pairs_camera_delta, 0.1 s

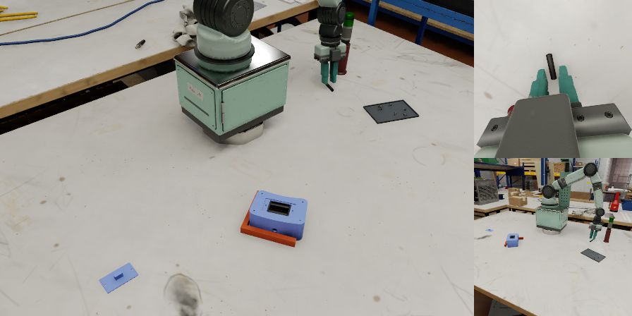R 319 -273 1532, 6 87 50, -95 20 -23, 21. Camera 816, 0 -76 -65

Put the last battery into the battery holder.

position x=+0 y=+1 z=+7 rotation rx=-3.0 ry=+0.3 rz=-1.1
